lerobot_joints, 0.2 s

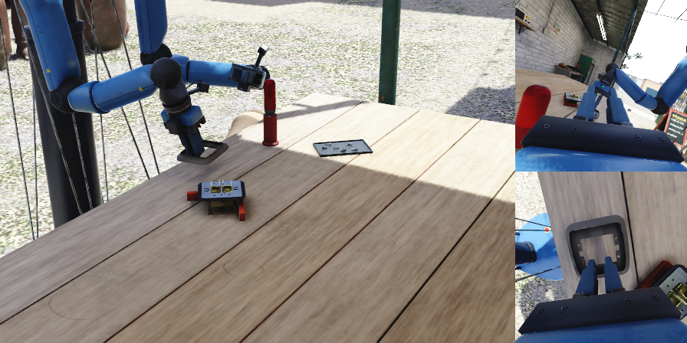R joints -5 4 109 19 -106 102, 464 -114 82, 7 32 -94, 100 -3 7, 17. L joints 29 -7 92 107 -101 101, 417 161 203, 29 -91 31, -95 -23 21, 24. Torso joints 660. Base. Camera 1514 -1451 740, -50 77 -39, 84 53 -2
{"right_j1.pos": -4.5, "right_j2.pos": 3.9, "right_j3.pos": 108.8, "right_j4.pos": 19.4, "right_j5.pos": -105.8, "right_j6.pos": 101.6, "right_grip.pos": 18, "left_j1.pos": 28.5, "left_j2.pos": -6.6, "left_j3.pos": 91.7, "left_j4.pos": 107.2, "left_j5.pos": -101.5, "left_j6.pos": 101.1, "left_grip.pos": 25, "t1.pos": 660.2, "forward.pos": 0.0, "left.pos": 0.0, "turn_left.pos": 0.0}

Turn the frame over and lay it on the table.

{"right_j1.pos": -5.0, "right_j2.pos": 3.4, "right_j3.pos": 108.3, "right_j4.pos": 14.0, "right_j5.pos": -104.9, "right_j6.pos": 113.9, "right_grip.pos": 0, "left_j1.pos": 28.5, "left_j2.pos": -6.6, "left_j3.pos": 91.7, "left_j4.pos": 107.2, "left_j5.pos": -101.5, "left_j6.pos": 101.1, "left_grip.pos": 25, "t1.pos": 660.2, "forward.pos": 0.0, "left.pos": 0.2, "turn_left.pos": 0.0}
